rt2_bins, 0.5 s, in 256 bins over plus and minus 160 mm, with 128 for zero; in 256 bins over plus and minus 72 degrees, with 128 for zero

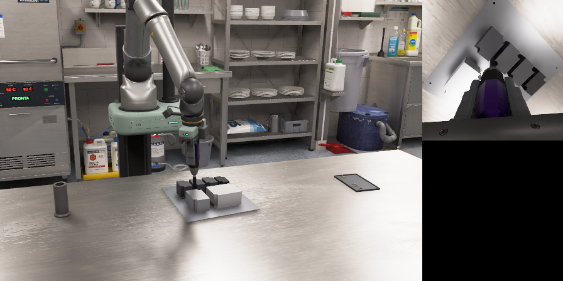R 512 91 144, -9 7 -99, -77 63 11, 31. Base. Camera 1755 -286 595, -90 32 -29, 32 95 2

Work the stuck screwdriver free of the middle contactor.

0 119 134 129 122 120 129 207 128 128 128
